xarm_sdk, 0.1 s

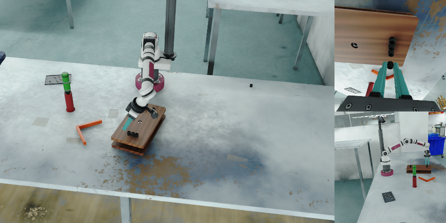R 520 -36 111, -10 -42 -90, 97 -24 0, 16. Camera 1758 244 1191, -79 -6 -62, -11 99 4
arm.set_servo_cartesian([520.2, -36.5, 111.2, 179.8, 25.5, 76.0])
arm.set_gripper_position(174)

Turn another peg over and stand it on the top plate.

arm.set_servo_cartesian([520.3, -36.5, 108.7, 180.1, 25.6, 76.2])
arm.set_gripper_position(110)
